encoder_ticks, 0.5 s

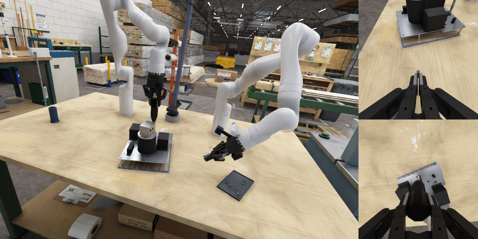R joints 17 28 -50 98 23 65 99, 319 -5 223, 0 0 -100, 12 99 0, 34. L joints -42 49 -23 104 -31 54 137, 470 317 86, 0 -72 -70, -100 0 0, 2. Camera 1110 328 501, -89 -22 -39, -28 95 10
2241,2362,1477,3164,2312,2790,3179,34,1574,2610,1792,3226,1700,2665,3609,2

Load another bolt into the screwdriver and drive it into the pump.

2242,2361,1477,3159,2310,2798,3180,24,1574,2610,1792,3226,1700,2665,3609,0
